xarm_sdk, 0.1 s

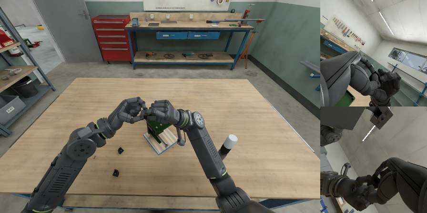R 391 52 389, 3 100 5, -40 -4 92, 13, tips 14 22 91, 15 58 91, 5 38 54, -8 36 48, -18 34 44. L 404 42 397, 0 -100 0, -94 0 -34, 0, tips 15 -33 90, 16 -47 91, 6 -38 53, -8 -36 47, -18 -35 43. Base. Camera 135 1 670, 72 0 -69, 0 -100 0
right.set_servo_cartesian([390.8, 52.4, 389.0, 86.9, 23.3, 177.2])
right.set_gripper_position(142)
right.move_thumb(14.1, 21.7, 90.5)
right.move_index(14.6, 57.6, 91.1)
right.move_middle(5.1, 37.8, 53.8)
right.move_ring(-8.2, 35.7, 48.0)
right.move_little(-18.2, 34.4, 44.1)
left.set_servo_cartesian([403.7, 42.3, 397.3, -90.5, -70.3, -179.4])
left.set_gripper_position(0)
left.move_thumb(15.3, -32.6, 89.9)
left.move_index(16.1, -46.5, 91.2)
left.move_middle(5.6, -38.1, 52.6)
left.move_ring(-8.1, -35.7, 47.2)
left.move_little(-18.2, -35.5, 43.0)
base.move(0.0, 0.0, 0.0)

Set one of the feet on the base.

right.set_servo_cartesian([390.8, 52.6, 389.0, 86.9, 23.3, 177.2])
right.set_gripper_position(0)
right.move_thumb(14.6, 24.9, 89.4)
right.move_index(15.2, 54.0, 90.0)
right.move_middle(5.1, 37.8, 53.7)
right.move_ring(-8.2, 35.8, 47.7)
right.move_little(-18.0, 34.4, 44.1)
left.set_servo_cartesian([403.9, 45.0, 396.7, -90.9, -70.3, -179.0])
left.move_thumb(15.3, -31.6, 89.8)
left.move_index(16.3, -47.4, 91.0)
left.move_middle(5.6, -38.1, 52.5)
left.move_ring(-8.1, -35.8, 47.0)
left.move_little(-18.0, -35.5, 43.1)
